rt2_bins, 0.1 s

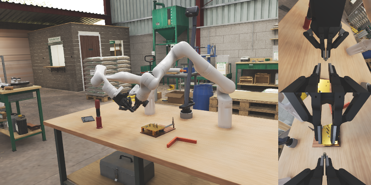R 471 -173 918, -41 57 -71, 86 0 -50, 3. L 491 -108 945, -37 -67 -64, -86 0 50, 20. Camera 1568 829 1297, -75 -63 -18, -64 77 -5

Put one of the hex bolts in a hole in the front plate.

0 128 128 128 128 128 128 246 126 126 126 128 128 130 196
